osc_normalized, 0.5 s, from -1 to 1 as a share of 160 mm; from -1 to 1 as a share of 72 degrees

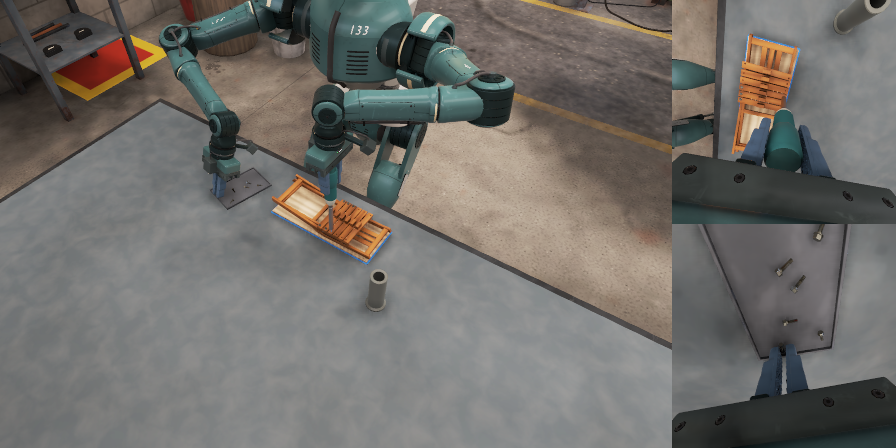R 475 -163 777, 30 -7 -95, 21 98 0, 7. L 431 191 971, -1 0 -100, 100 1 -1, 34. Base. Camera 1038 621 1704, -53 -37 -76, -57 82 0

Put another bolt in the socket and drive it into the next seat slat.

[-0.001, 0.004, -0.001, 0.000, 0.000, 0.000, 0.81, -0.002, 0.002, -0.013, 0.000, 0.000, 0.000, 1.00, 0.000, 0.000, 0.000]
